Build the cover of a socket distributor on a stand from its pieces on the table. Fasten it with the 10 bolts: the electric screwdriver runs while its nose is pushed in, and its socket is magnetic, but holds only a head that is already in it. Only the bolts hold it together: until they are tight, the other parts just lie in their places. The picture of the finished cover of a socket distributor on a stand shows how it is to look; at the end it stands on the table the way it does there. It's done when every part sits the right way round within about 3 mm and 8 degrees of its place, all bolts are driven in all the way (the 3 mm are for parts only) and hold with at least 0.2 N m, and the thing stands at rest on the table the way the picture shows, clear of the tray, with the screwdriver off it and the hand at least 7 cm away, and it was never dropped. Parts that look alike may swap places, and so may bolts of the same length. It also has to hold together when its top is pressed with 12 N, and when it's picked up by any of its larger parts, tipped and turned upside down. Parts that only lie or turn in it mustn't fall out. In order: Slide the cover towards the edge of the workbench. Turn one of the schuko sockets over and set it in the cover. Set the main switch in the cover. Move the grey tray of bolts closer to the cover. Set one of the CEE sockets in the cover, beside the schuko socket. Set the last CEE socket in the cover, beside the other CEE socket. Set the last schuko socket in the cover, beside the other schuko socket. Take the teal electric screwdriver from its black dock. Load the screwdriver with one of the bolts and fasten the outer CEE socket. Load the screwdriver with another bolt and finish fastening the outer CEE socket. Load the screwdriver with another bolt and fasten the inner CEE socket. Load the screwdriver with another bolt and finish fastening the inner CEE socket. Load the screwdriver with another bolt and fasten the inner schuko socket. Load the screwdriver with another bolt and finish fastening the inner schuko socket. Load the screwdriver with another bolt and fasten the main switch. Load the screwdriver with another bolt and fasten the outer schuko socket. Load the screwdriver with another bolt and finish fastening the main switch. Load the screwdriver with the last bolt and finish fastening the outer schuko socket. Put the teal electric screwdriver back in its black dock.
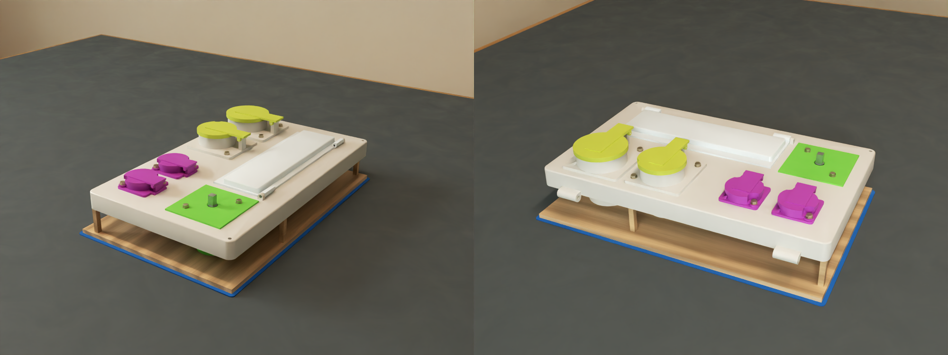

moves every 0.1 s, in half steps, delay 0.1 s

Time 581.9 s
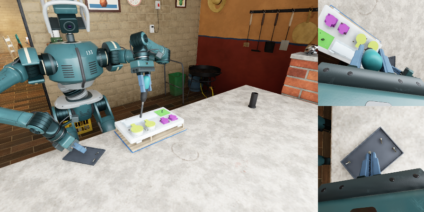C525 R415626405547579538567496425002e316570403 L479574434508594466445476420034e503551516

R490496498515516489500 L407534458486502518500
R496498500506506496500 L408538460486502518500
L409542463488500519500
L411544463489500517500
L418542464488500515500
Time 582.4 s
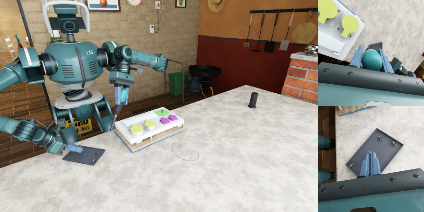C525 R413625405557571540558499419002e311572404 L453585423492589455451457424034e498561505

L428536470489500513500e481528471
Re501494496 L442528478491500512500
L459520484495500509500
R501498498 L474512490496500505500
hold
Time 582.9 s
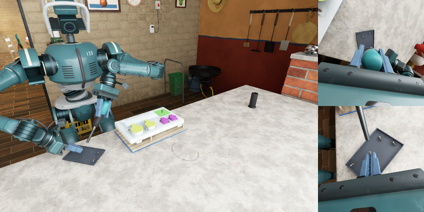C525 R413625405557571540558499419002e312571404 L437594417483584448456446428034e493567499

hold
hold
hold
hold
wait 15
R501498503505504504500
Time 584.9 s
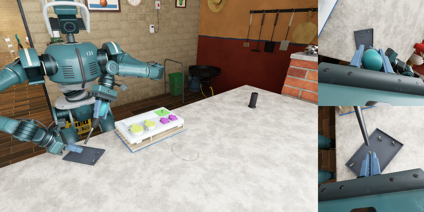C525 R413625405557571540558499419002e312571404 L436594416483583448456446428034e493567499

R504496506512510509500
R506496507519514512500
R508494507520518514500
R508492507516516513500
R508488507513510510500
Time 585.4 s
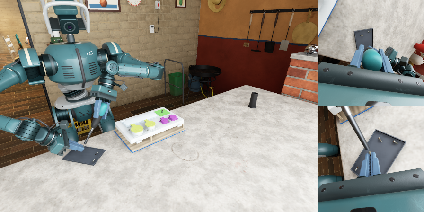C525 R415624406555571544546518413002e314570403 L436594416483583448456446428034e493567499

R507490505509506505500
R505492504
R500494504
R500494506497498497500
R501496503489490489500
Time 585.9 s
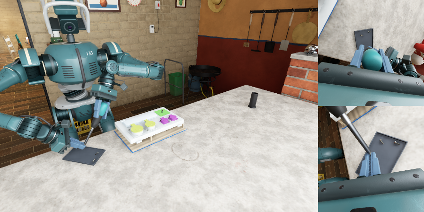C525 R416622408555571544544521412002e315569402 L436594417483584448456446428034e493567499

R503498499479480483500 L498500499503494503500
R503500497477478482500 L502504501521460517500
R504500495480482486500 L502504505542424531500
R501498496488490491500 L500504506550408537500
L497502507549406538500
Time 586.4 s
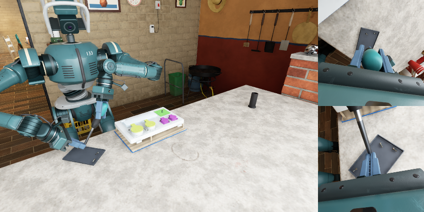C525 R416622407557572540558499419002e314570403 L437595418487593465505466406034e488565492

L496502509551406539500
L495500507543418532500
L497500501507484505500
L502500494466556478500
R501498503 L504498491449586465500
